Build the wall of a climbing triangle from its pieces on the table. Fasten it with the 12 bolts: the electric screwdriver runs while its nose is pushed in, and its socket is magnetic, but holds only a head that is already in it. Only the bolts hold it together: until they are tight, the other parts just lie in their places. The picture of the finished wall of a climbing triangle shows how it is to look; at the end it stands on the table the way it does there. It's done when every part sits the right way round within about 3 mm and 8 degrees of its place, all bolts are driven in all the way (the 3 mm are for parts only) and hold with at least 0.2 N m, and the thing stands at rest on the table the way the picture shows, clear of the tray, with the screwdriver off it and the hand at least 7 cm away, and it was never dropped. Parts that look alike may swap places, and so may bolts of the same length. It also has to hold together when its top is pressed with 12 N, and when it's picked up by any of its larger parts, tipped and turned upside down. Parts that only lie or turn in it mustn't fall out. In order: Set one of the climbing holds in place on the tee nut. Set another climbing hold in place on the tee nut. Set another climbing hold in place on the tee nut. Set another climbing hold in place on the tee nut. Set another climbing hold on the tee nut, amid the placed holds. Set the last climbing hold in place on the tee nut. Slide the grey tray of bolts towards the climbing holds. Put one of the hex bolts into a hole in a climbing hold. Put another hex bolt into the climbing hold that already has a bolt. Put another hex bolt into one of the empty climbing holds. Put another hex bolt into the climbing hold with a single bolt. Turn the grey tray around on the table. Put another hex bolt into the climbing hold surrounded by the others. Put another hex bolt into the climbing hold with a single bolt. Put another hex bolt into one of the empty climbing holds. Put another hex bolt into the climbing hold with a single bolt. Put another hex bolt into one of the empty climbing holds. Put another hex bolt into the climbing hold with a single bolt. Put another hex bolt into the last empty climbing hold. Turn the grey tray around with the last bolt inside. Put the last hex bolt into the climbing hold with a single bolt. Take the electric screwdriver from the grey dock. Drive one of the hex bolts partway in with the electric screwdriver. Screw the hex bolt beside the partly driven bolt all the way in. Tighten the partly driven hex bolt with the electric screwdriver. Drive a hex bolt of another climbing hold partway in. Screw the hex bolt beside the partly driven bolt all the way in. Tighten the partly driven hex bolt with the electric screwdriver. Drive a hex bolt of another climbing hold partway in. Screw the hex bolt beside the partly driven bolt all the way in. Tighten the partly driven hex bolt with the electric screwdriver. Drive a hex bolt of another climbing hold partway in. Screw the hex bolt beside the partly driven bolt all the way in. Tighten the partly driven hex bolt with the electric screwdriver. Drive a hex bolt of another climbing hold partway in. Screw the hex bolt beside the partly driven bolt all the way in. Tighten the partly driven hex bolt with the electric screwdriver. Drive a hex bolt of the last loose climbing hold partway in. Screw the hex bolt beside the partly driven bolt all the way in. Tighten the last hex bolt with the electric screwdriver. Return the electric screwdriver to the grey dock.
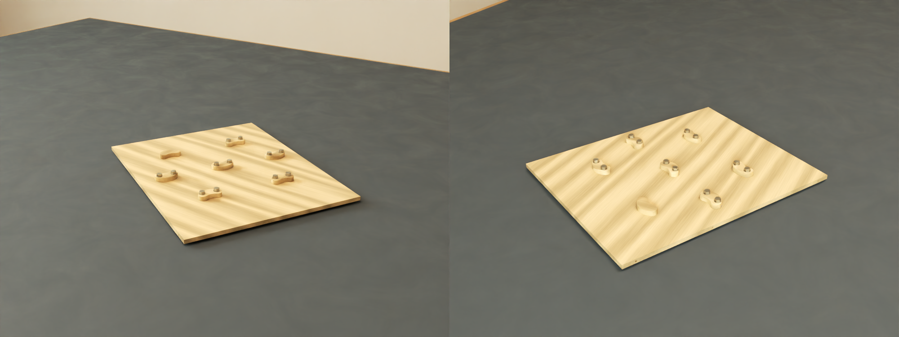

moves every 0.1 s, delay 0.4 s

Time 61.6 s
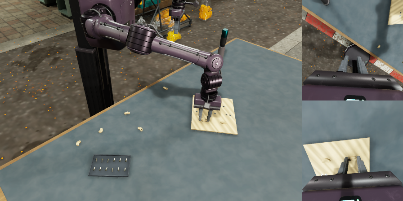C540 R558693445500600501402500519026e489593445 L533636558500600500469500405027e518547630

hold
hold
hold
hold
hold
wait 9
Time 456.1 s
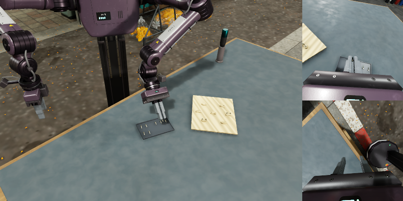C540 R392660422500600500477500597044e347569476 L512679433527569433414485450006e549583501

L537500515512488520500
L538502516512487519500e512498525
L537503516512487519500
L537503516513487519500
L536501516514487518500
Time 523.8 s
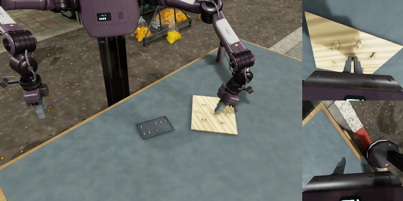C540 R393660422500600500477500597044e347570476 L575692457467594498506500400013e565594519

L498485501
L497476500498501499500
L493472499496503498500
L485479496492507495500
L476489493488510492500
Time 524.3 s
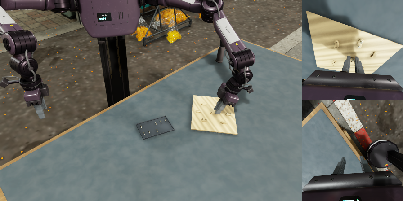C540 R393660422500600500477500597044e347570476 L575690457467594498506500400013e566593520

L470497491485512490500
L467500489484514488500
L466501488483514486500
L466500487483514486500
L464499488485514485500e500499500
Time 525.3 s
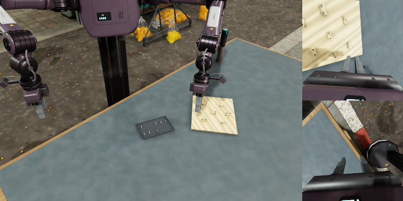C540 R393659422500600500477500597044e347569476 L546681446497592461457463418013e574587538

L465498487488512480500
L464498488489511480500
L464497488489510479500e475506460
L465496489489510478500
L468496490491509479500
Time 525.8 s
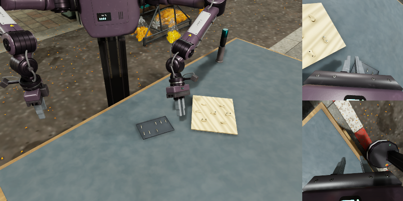C540 R393660422500600500477500597044e347570476 L529681439514579441429466439013e571589529

L472500491493507481500
L478509493494505485500
L485516496495503489500
L493518499
L499518501
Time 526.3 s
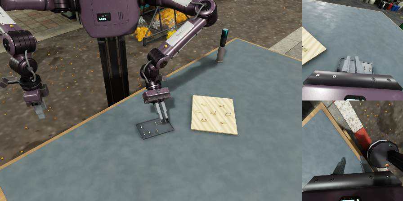C540 R392660422500600500477500597044e347570476 L510680433528558424410490458013e558593509

L501514502500500500500
L501510502
L500505502
hold
hold
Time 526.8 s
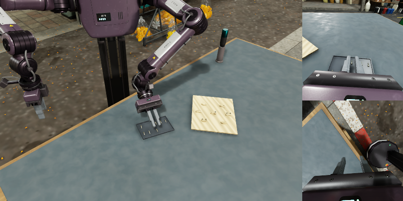C540 R392660422500600500477500597044e347570476 L504689431533550420407500462013e545598499

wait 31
L501500501
L501502501
L501503501
L501504502
L501504501
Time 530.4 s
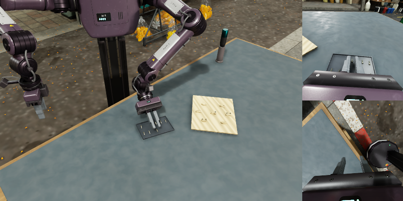C540 R392660422500600500477500597044e347570476 L504691431533550420407500462013e544599498

hold
hold
hold
hold
hold
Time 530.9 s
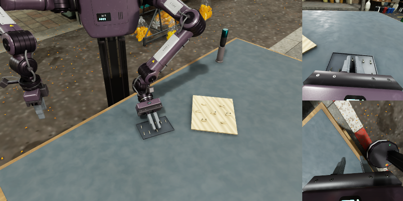C540 R392660422500600500477500597044e347570476 L504693431533550420407500462013e543599498

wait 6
L501500500
hold
hold
L500500501500500500497
hold
L501500501500500500497
L501500501500500500506
L501500501500500500506
L501500501500500500506
L501500501500500500506
hold
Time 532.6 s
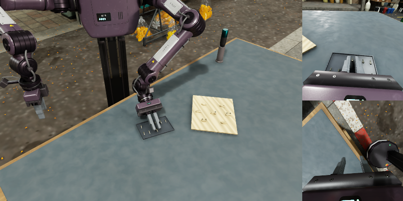C540 R392660422500600500477500597044e347570476 L504693431533550420407500462011e542600497

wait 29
L501498501500500500490
L501492501
L501483501
L503472502501501500500
L506468503503502497500
L512474506507504494500
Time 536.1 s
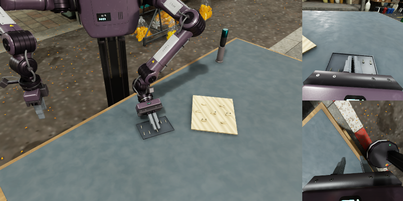C540 R392660422500600500477500597044e347570476 L504693431533550420407500462006e542599497

L517485509511506490500
L522494509515508487500
L526500510518510486500e508485506
L527502511519512486500
L527502511519513486500
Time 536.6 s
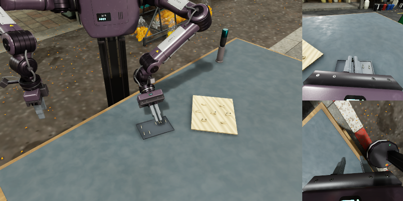C540 R392660422500600500477500597044e347570476 L507680432532553422406507466006e551595503

L527502511519513486500
L526502510519514487500
L525501509519514488500
L525500510520515489500e507493508
L525500511520515490500
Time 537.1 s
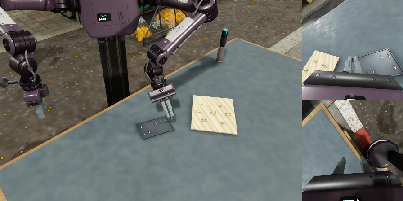C540 R392660422500600500477500597044e347570476 L521679437533568435408538493006e557587508

L525501512519516491500
L525499511519517492500e506497508
L525498512519517492500e507502509
L525498513519517493500
L524499513519518494500
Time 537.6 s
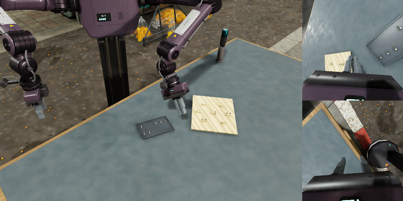C540 R392660422500600500477500597044e347570476 L535680442534582454423553535006e561580512

L526499513519518495500e501498502
L527499513519518496500e502503503
L527500513519519497500
L526499512519518498500
L524500511518517498500
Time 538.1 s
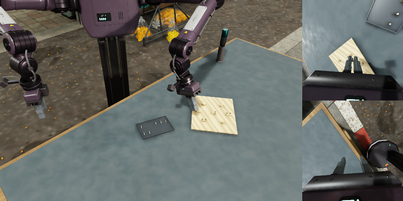C540 R393660422500600500477500597044e347570476 L548680449534590474448541575006e564577517

L520503510515516499500
L515507509512513500500
L510511506509508500500
L506513503504504500500
L503511501
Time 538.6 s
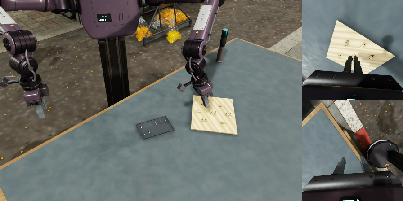C540 R393660422500600500477500597044e347570477 L563680455533594496480512597006e564577517

hold
L499501501500500500500
L499499501
hold
hold
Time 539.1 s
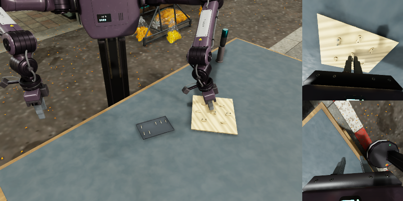C540 R393660422500600500477500597044e347570477 L568686457533594504494498600006e562579514

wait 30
L500501501
L501504501
L501507501
L500508502
L499506502
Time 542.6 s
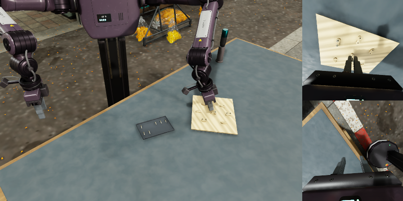C540 R393660422500600500477500597044e347570477 L568686457533594504494498600006e562579514

L499503501
L499502501e500508499
hold
L500501503
L501501502
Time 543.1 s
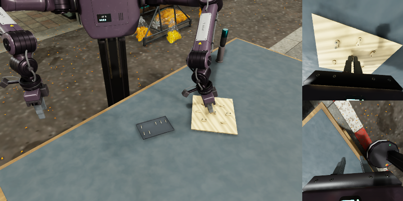C540 R393660422500600500477500597044e347570477 L568690457533594504494498600006e561581513

hold
hold
hold
hold
hold
hold
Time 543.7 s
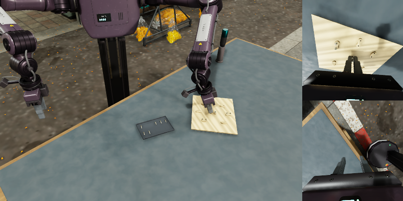C540 R392660422500600500477500597044e347570477 L568690457533594504494498600006e562583514

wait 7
L500500502
L501499501
hold
hold
hold
L500500501
L500501501
L500501501
hold
hold
hold
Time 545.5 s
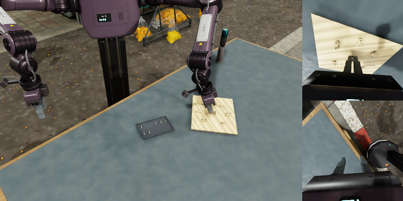C540 R393660422500600500477500597044e347570477 L568691457533594504494498600006e562583513

hold
hold
hold
hold
hold
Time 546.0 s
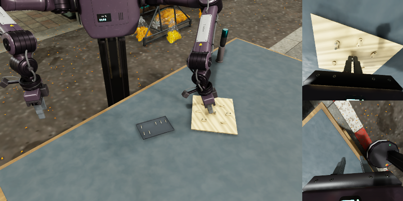C540 R393660422500600500477500597044e347570477 L568691457533594504494498600006e562583513

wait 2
L500500501
L500501501
L500502501
L500502502
L500501502
L500501501
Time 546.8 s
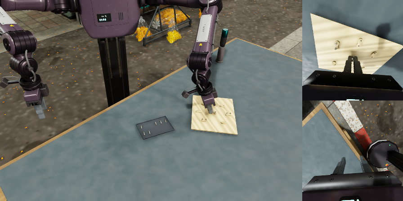C540 R393660422500600500477500597044e347570477 L568691457533594504494498600006e562583513

L500501501
hold
hold
hold
hold
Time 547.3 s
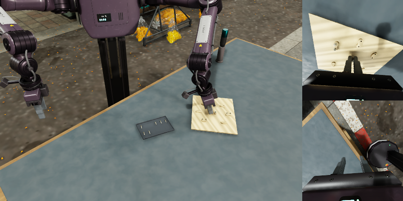C540 R392660422500600500477500597044e347570477 L568692457533594504494498600006e561584513

hold
hold
hold
hold
hold
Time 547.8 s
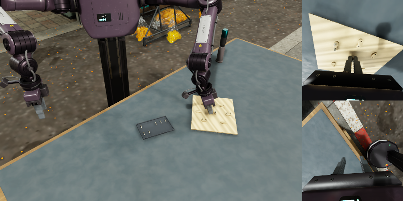C540 R392660422500600500477500597044e347570477 L568692457533594504494498600006e561584513

L500500501
L500499501
L499499501
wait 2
L499500501
hold
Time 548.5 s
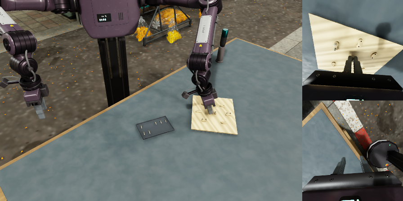C540 R393660422500600500477500597044e347570477 L568692457533594504494498600006e561584513

L500501500
hold
hold
hold
hold
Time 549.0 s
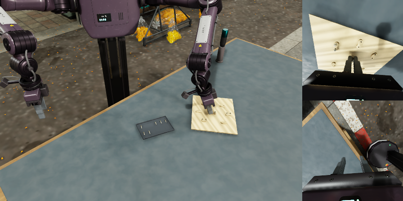C540 R393660422500600500477500597044e347570477 L568692457533594504494498600006e561584513

hold
hold
hold
hold
hold
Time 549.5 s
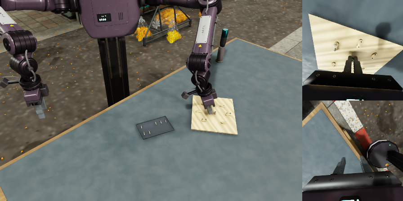C540 R393660422500600500477500597044e347570477 L568692457533594504494498600006e561584513

hold
hold
hold
hold
hold
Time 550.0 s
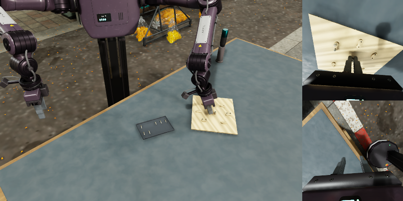C540 R393660422500600500477500597044e347570477 L568692457533594504494498600006e561584513

hold
hold
hold
hold
hold
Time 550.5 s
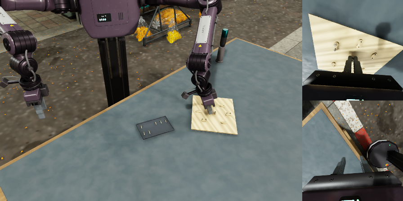C540 R393660422500600500477500597044e347570477 L568692457533594504494498600006e561584513

hold
hold
hold
hold
hold
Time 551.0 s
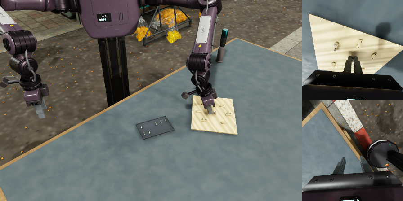C540 R393660422500600500477500597044e347570477 L568692457533594504494498600006e561584513

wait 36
L499500500500500500515
L499500500500500500507
hold
hold
L500500501
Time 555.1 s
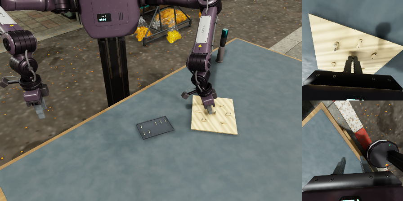C540 R393660422500600500477500597044e347570477 L568692457533594504494498600006e561584513

hold
L501497501
L501491501
L500483501499500500500
L497474501498498500500
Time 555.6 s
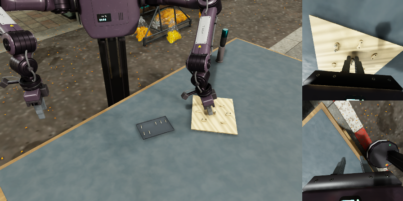C540 R392660422500600500477500597044e347570477 L567692457533594505494497600013e561584512

L494472500495496500500
L489480498492492500500
L484491497488487500500
L480497496484483500500
L478499497482482500500
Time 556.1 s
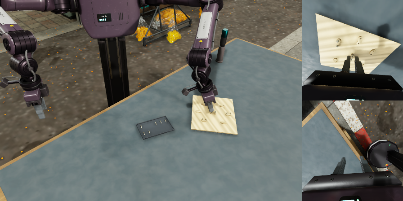C540 R393660422500600500477500597044e347570477 L567686457533594503493499600013e562581515

L477499496481481501500
L477499496481481503500
L477500496481481504500
L476500495481482504500
L475499494481482505500
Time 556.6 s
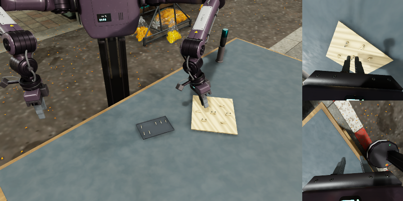C540 R393660422500600500477500597044e347570477 L558680455535593488468523592013e566580520

L475499494480482507500
L475499495480483507500
L476499496480483508500
L476499496481484509500
L476498496481484510500
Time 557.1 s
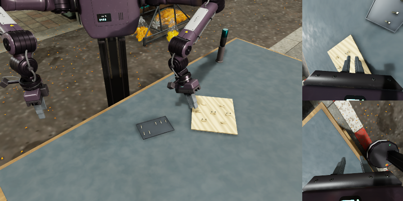C540 R393660422500600500477500597044e347570477 L545680452536587468437548561013e567583521

L475497496480485510500
L475498496480485511500
L476499496480486512500
L476499495480487513500
L477499496481487514500e492514493
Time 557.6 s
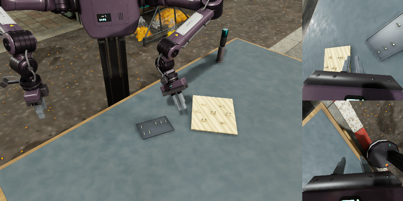C540 R392660422500600500477500597044e347570477 L530679448537576447415550513013e564591517

L478499497481488514500
L479498497482489513500
L481501498484491512500
L485509498488494509500
L490516499491496506500
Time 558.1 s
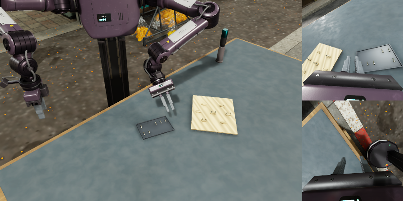C540 R392660422500600500477500597044e347570477 L519679446536563432407529477013e562598515

L495519500495498503500
L499518500
L500515500500500501500
L500511501
hold
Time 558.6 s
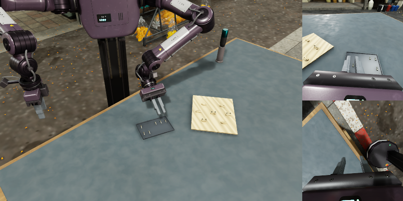C540 R392660422500600500477500597044e347570477 L509683444537551422409502459013e555600507

L501501501
L501500501
hold
hold
hold
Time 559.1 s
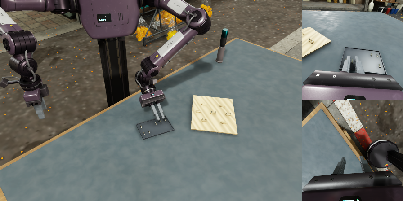C540 R392660422500600500477500597044e347570477 L509690444536550422409500458013e550600503

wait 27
L500502501
L500505502
L500505502
L500504502499500500500
hold
hold
hold
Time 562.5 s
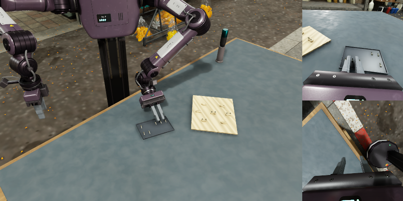C540 R392660422500600500477500597044e347570477 L509692444536550422409501458013e549600502

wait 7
L501500500
hold
L500500500
L500500500500500500497
hold
L501500501500500500497
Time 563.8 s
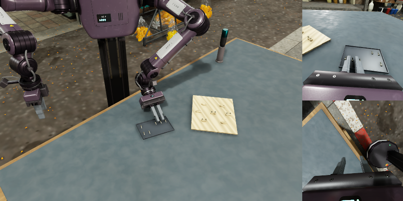C540 R392660422500600500477500597044e347570477 L509693444536550421409500458013e548600501

L501500501500500500497
L500500501500500500506
L500500501500500500506
hold
L501500501500500500506
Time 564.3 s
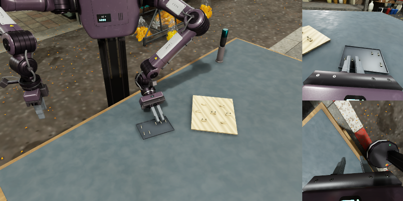C540 R392660422500600500477500597044e347570477 L509693443536550421409500458011e547600501

L501500501500500500506
hold
hold
hold
hold
hold
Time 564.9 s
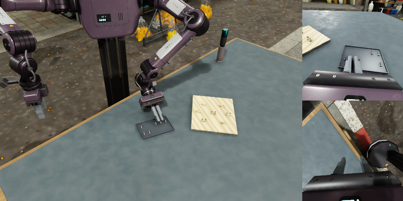C540 R392660422500600500477500597044e347570477 L509693443536549421409500458006e547600501

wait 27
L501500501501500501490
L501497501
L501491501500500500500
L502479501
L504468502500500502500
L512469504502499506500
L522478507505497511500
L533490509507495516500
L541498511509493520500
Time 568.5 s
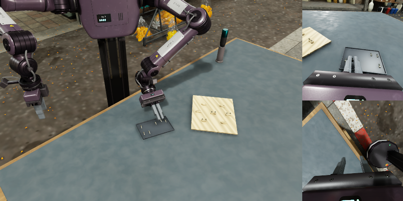C540 R392660422500600500477500597044e347571477 L509688444536550421409500458006e551599503

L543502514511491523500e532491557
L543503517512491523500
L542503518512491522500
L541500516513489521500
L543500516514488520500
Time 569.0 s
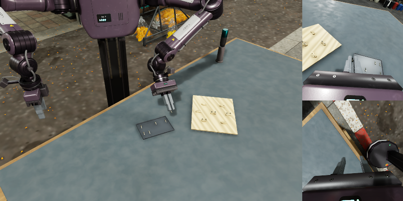C540 R392660422500600500477500597044e347570477 L523679447528566430414484451006e567588522

L544501515515489519500
L544501513515488518500
L543500513516487518500
L542500514517487517500e498494486
L542499515517488516500
